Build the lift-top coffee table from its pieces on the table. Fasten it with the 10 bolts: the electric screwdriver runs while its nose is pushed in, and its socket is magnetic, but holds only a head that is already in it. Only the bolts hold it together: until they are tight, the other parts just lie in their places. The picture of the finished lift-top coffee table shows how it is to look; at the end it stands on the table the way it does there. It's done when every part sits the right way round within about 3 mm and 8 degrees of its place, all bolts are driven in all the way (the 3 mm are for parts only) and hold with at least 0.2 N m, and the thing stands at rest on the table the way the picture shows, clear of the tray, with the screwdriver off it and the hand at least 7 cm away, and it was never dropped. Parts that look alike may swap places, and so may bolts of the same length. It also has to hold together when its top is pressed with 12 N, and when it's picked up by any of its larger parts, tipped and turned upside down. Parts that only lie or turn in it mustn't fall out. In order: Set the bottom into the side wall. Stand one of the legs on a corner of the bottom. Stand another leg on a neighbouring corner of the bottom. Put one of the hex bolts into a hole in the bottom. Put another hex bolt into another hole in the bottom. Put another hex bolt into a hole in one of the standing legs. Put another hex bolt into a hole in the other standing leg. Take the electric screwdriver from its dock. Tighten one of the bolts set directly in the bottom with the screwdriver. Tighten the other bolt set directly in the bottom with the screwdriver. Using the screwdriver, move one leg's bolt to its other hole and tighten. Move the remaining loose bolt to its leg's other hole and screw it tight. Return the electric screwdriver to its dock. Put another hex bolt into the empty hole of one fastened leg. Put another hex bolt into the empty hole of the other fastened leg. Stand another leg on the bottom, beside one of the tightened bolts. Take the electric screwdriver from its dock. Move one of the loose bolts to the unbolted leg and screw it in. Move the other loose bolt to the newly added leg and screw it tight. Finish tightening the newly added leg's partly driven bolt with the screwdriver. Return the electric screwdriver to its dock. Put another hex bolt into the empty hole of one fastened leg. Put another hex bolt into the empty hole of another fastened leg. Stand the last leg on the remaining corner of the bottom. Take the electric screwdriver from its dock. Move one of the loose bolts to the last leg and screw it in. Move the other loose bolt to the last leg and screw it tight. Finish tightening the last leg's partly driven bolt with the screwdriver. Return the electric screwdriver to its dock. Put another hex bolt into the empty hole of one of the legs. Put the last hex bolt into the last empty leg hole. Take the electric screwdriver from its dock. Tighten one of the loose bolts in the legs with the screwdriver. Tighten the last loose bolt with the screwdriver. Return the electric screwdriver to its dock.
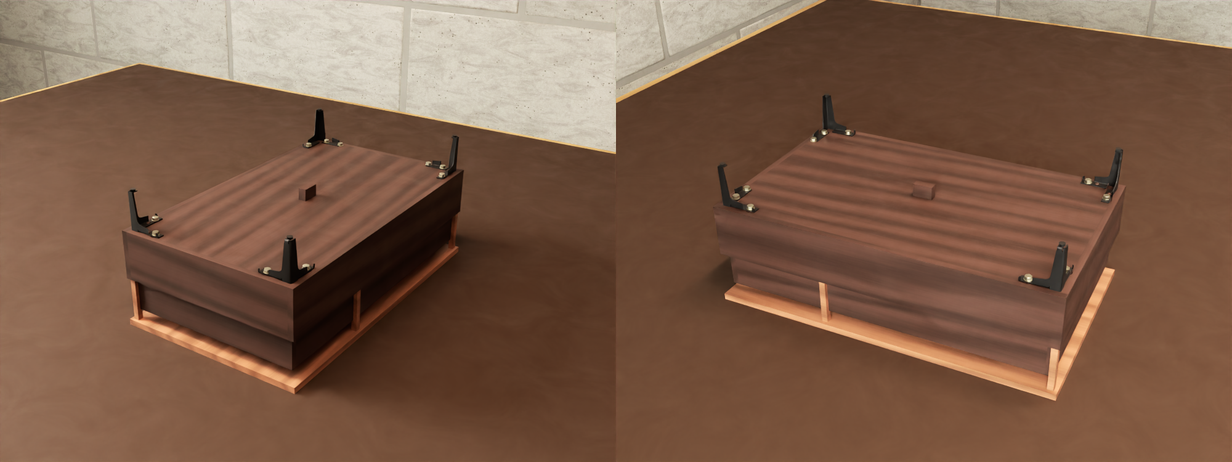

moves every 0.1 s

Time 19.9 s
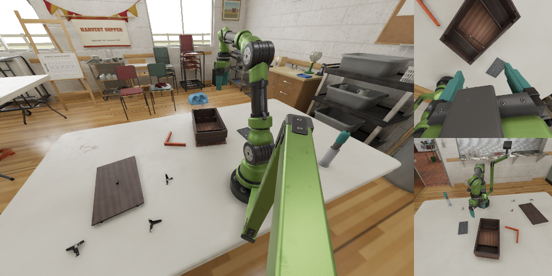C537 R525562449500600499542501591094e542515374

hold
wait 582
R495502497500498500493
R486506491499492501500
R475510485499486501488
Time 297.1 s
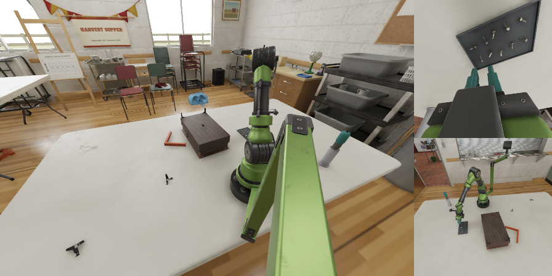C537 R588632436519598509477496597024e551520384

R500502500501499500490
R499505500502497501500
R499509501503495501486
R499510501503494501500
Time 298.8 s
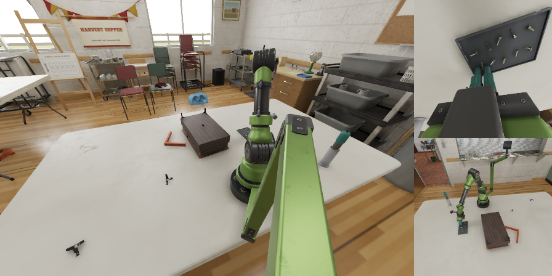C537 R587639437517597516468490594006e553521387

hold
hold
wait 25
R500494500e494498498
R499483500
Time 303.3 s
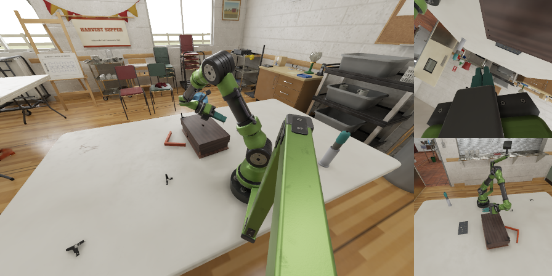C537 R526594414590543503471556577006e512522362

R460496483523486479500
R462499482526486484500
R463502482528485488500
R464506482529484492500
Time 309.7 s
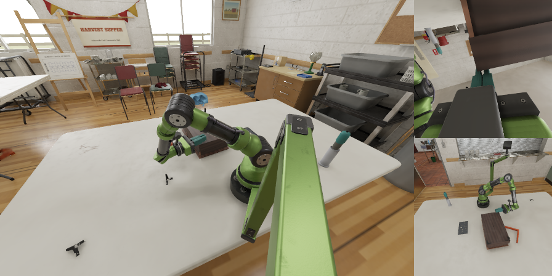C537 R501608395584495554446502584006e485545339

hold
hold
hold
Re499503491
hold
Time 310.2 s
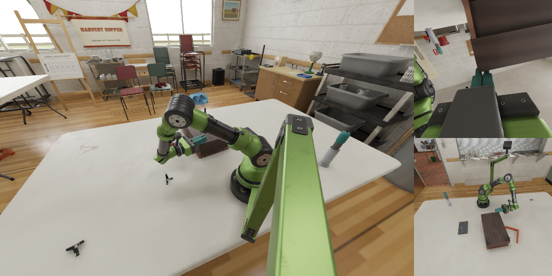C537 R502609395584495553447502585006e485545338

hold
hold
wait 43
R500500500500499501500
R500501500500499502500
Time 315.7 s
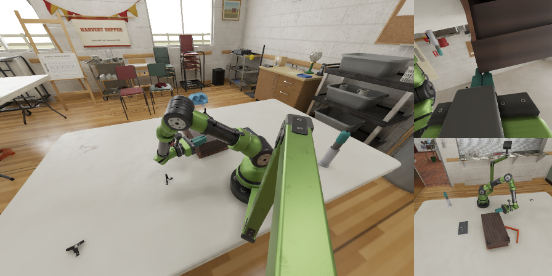C537 R502609395584496554446501584006e485545337

hold
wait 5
R500499500
R500498500
R500498499
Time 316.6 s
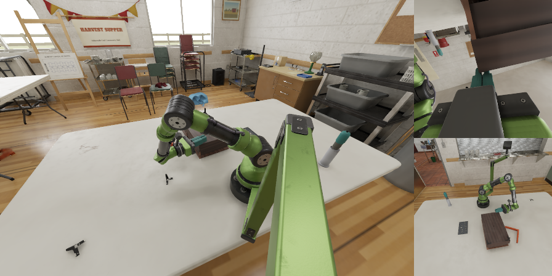C537 R502609395584496554446501584006e485545337

R500499499501500500500
hold
hold
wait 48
R500500500501499500500
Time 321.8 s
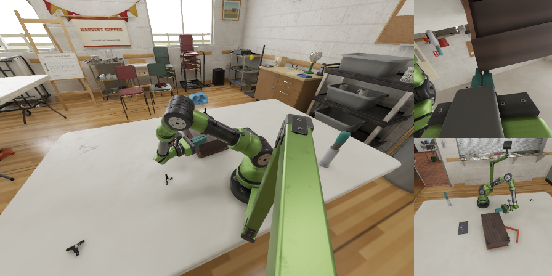C537 R502609394584496554446501584006e485545337

R500501500501498500500
R500503500
R500503500
R500503500
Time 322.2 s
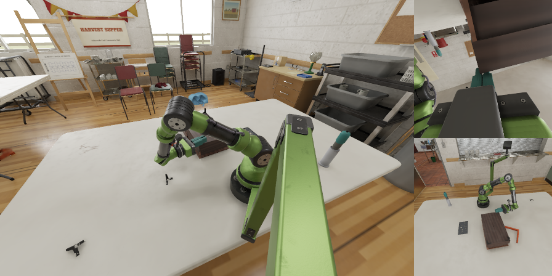C537 R502610394583495556444500583006e485545337

R500504500
R500500500
hold
hold
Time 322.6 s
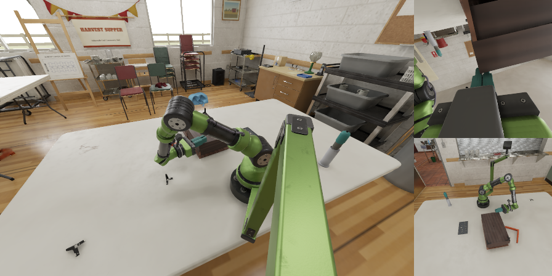C537 R502610394583495556444500583006e485545337

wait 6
R500499500
R500497500
hold
hold
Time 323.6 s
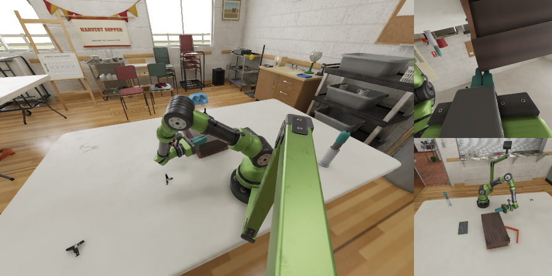C537 R502609394583495556444500583006e485545337

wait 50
R500500500500501499500
R499501500500501498500
R499501500499501498500
hold
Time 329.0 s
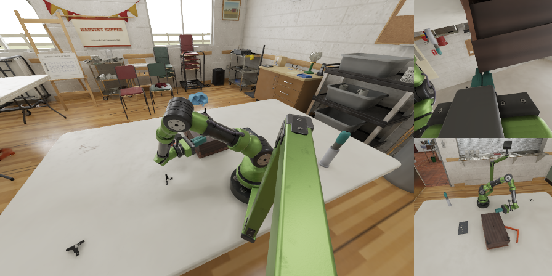C537 R501609394583494555445501584006e485546336

R500500500500501500500
hold
hold
Re500501495
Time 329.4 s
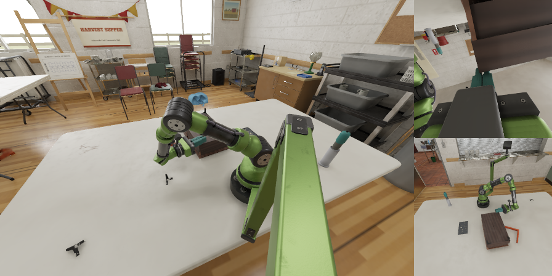C537 R501609394584494554446502584006e484546337

hold
hold
hold
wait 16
R500500500500499501500
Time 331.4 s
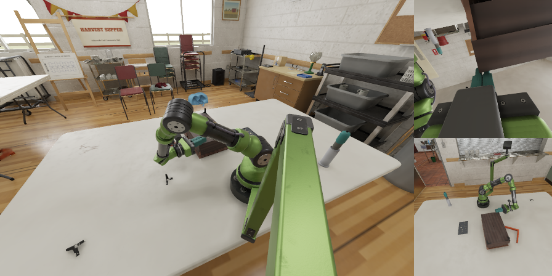C537 R501609394584494554446501584006e484547335

R500500500500498502500
R500501500
R500502500
R500503500
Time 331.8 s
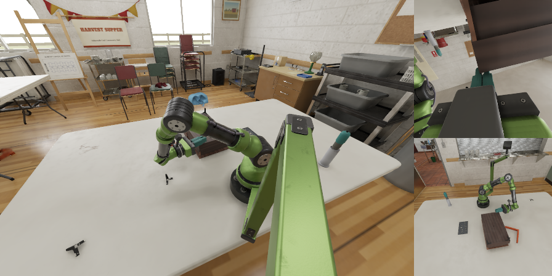C537 R501610394583495555445501583006e485546335

R500503500
R500500500
hold
hold
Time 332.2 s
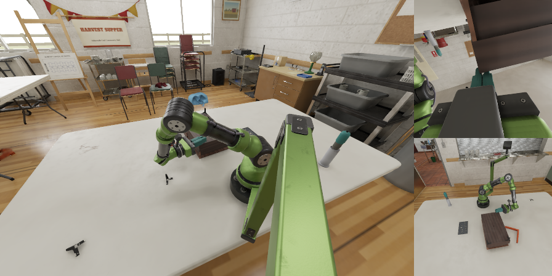C537 R501610394583495555445501583006e485546335

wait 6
R500499500
R500498500
R500498500
hold
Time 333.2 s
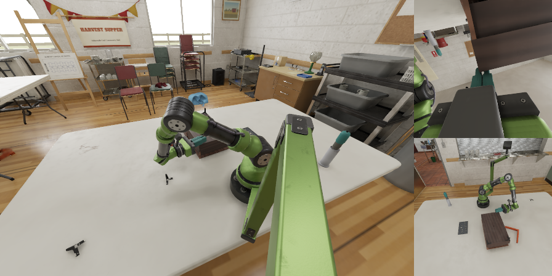C537 R501609394583496555445501583006e485545335

R500499500
hold
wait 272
R500500500501500501500
R501500500501500502500
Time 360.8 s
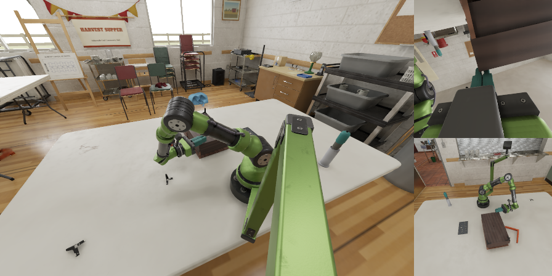C537 R501609394583496555445500583006e485545335

R501500500502500503500
R501500500502500504500
R500501500502499504500
R500501500502499504500
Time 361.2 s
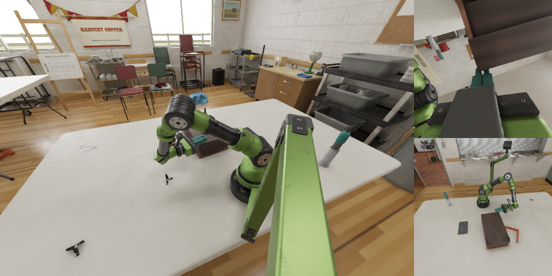C537 R502609394583499556444494583006e486544336

R501500500501500503500
R501500500501500503500
hold
hold
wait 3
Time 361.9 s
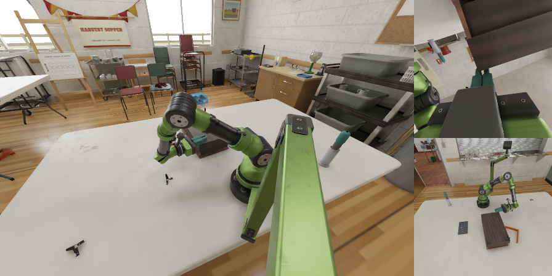C537 R502609394583501556444491583006e487543336

Re500502494
hold
hold
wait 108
R500500500500500501500
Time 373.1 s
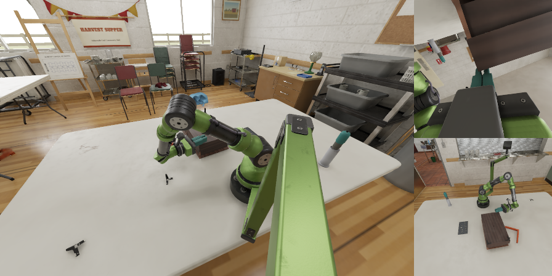C537 R502609394583501556444491582006e487543334

R500501500
R500502500500500501500
R500503500
R500503500
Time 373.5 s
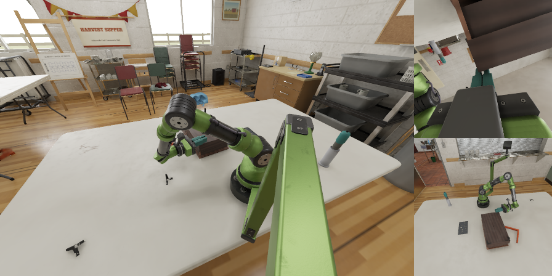C537 R502610394583502556444490582006e487543335

R500503500
R500503500
R500503500
R500503500
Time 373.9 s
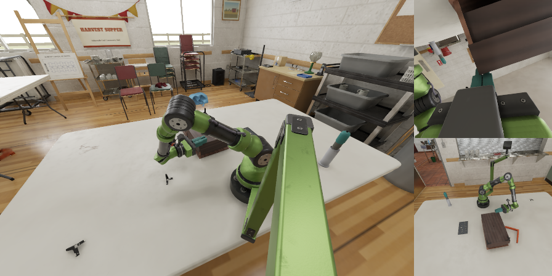C537 R502611394583502556444490582006e486544335

hold
R501501500
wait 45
R500500500500500500514
R500500500500500500504
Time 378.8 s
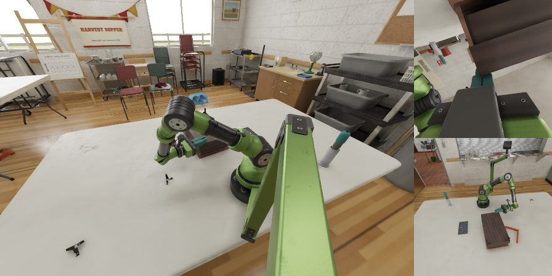C537 R502612395583502556444490582006e486544335

hold
hold
hold
hold
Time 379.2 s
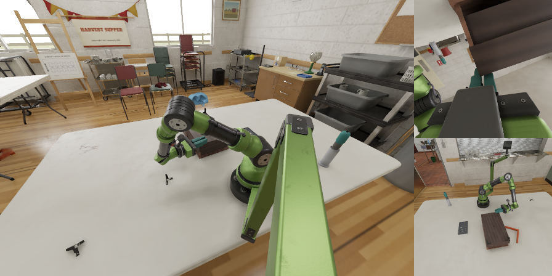C537 R502612394583502556444490582010e486544335

R500500500
hold
hold
hold
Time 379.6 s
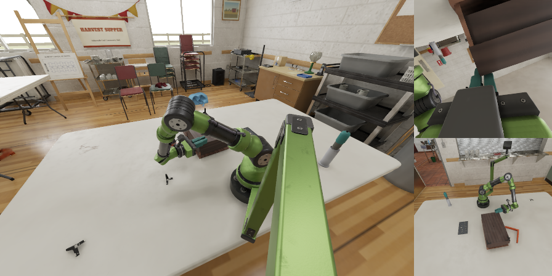C537 R502612394583502556444490582010e486544335

hold
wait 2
Re499502496
hold
hold
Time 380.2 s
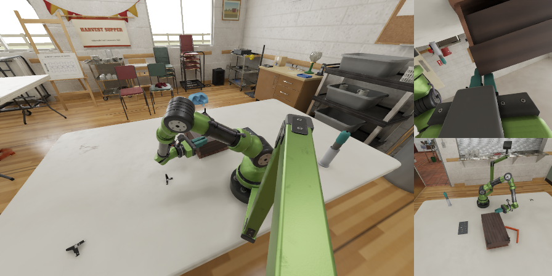C537 R502612394583502556444490582010e486545334

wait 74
R499499499
R497496497
R496492496500501501500
R499485498500502501500
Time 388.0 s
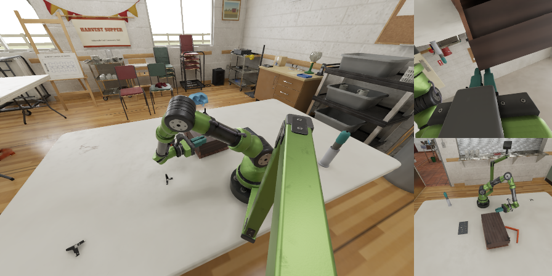C537 R501609393583503555445490583010e487544333

R504480502501505504505
R512480509503513510500
R519483514505520515500
R522486517506524518500
